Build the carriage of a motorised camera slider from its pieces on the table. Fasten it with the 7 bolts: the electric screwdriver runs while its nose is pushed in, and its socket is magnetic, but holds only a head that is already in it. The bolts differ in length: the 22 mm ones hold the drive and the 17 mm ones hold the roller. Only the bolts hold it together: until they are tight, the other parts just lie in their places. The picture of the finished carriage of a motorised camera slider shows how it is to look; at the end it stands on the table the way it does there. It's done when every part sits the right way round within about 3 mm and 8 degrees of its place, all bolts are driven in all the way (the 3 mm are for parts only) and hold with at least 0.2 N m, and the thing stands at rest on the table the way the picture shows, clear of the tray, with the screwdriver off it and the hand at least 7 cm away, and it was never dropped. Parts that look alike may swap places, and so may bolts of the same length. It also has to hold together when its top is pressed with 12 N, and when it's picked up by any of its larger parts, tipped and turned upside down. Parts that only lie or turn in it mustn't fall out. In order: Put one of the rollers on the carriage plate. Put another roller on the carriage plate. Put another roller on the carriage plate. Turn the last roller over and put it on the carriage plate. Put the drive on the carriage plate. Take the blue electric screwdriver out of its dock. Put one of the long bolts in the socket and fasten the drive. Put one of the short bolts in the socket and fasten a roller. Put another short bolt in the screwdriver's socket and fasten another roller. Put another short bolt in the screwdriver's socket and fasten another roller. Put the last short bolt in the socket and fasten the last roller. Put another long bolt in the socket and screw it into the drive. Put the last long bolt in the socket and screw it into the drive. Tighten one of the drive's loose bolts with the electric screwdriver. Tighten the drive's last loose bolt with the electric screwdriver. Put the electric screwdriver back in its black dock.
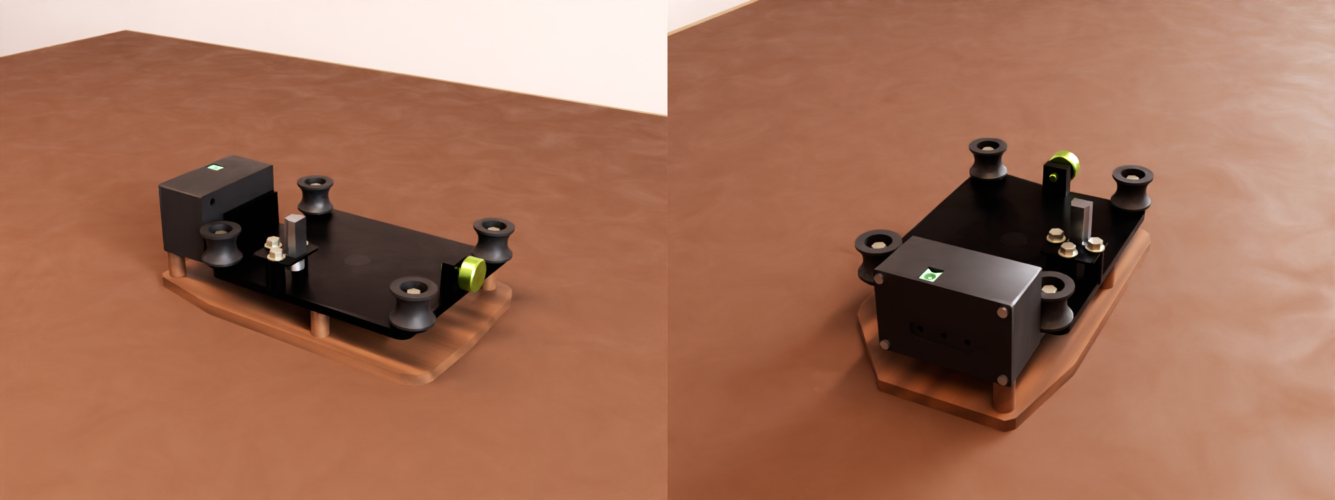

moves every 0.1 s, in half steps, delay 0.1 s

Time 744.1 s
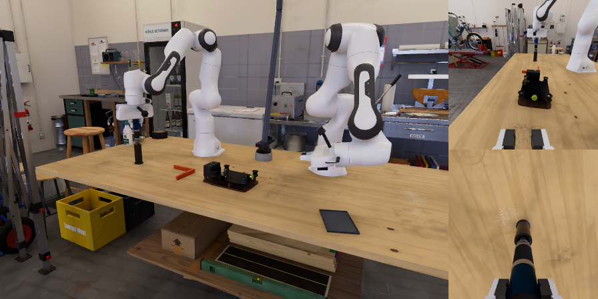C514 R385563629501600499432500427030e470448679 L575569512409515538539500592016e631458553

R500508500
R500508500
R500506500
hold
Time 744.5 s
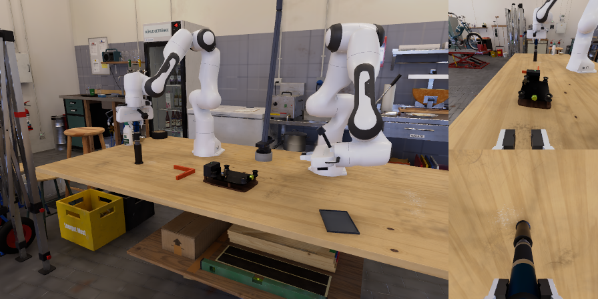C514 R385565628501600499432500427030e469448678 L575569512409515538539500592016e631458553

R498500501
hold
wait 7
R498502501501500502522
hold
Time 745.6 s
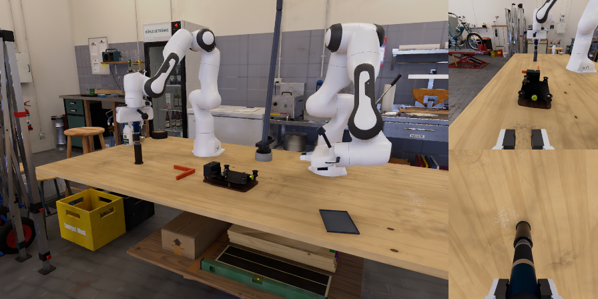C514 R385566628501600499432500427030e468448678 L575569512409515538539500592016e631458553

hold
R500502500
R502500499500500500500
R502490499
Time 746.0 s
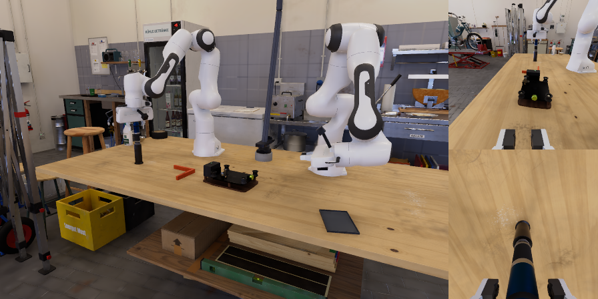C514 R385566628501600499432500427052e468448677 L575569512409515538539500592016e631458553

R500474500
R500454500
R502436499
R502428499e545502522
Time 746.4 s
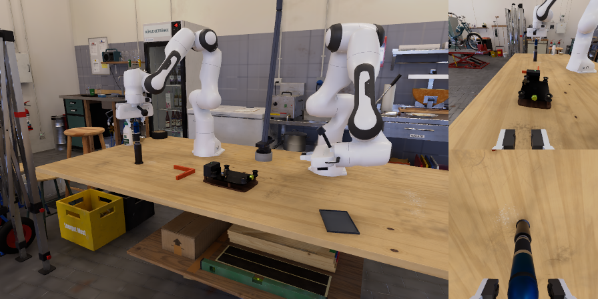C514 R385559628501600499432500427052e472448680 L575569512409515538539500592016e631458553

R502432499
R501448502
R500462500
R500478500
